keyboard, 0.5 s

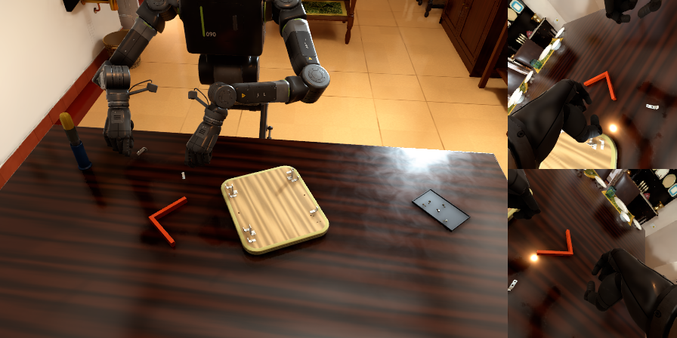R -384 769 904, -1 100 0, 7 0 -100, 5, tips 18 32 106, 18 62 108, 6 43 74, -10 40 66, -21 39 60. L -170 803 887, 0 100 0, 58 0 81, 13, tips 18 -27 106, 17 -67 107, 7 -44 74, -10 -40 66, -21 -39 60. Base. Camera 943, -1 68 73, 100 1 0

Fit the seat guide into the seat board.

R> x1 L> a14 f25 w25 k3 q17 x12 thumb 0 -9 -3 index 1 8 -3 middle 0 0 -3 ring 0 1 -2 little 0 0 -3
